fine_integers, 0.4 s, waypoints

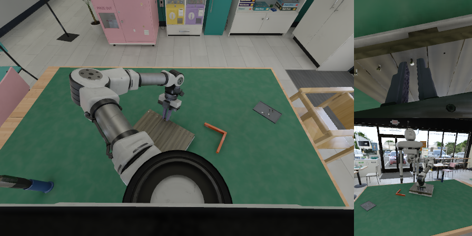R 645 64 70, -42 23 -88, -50 -87 1, 13. Base. Camera 239 1 707, 53 0 -85, 1 -100 0
64514,6420,7041,-28315,7609,7208,1297,0,0,0

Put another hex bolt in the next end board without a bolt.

66482,-9143,9096,-30013,7530,2346,1296,-1,16,0
